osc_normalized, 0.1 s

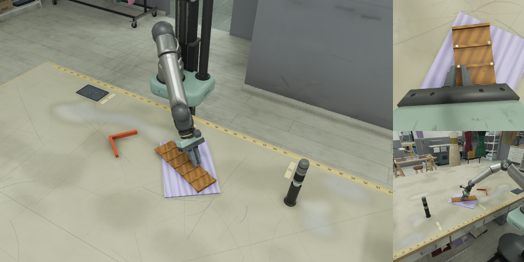R 560 441 32, 17 46 -87, 92 -38 -2, 13. Base. Camera 1449 851 1030, -69 -33 -65, -47 88 5

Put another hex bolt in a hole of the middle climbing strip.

[-0.007, -0.028, 0.073, 0.000, 0.000, 0.007, 0.76, 0.000, 0.000, 0.000]
